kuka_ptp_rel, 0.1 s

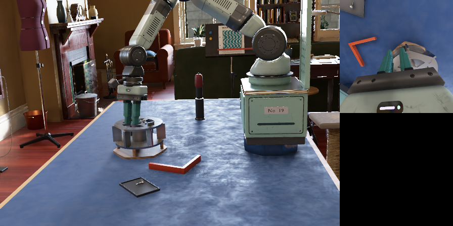R joints 9 49 32 104 -33 30 154, 483 125 145, 6 15 -99, 92 -40 0, 22. Camera 162 1527 528, 13 -96 -25, -99 -12 -5

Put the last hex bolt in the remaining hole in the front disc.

PTP_REL {A1 0.76, A2 1.60, A3 0.56, A4 2.10, A5 0.77, A6 -7.90, A7 -0.03}
GRIP(26.7)
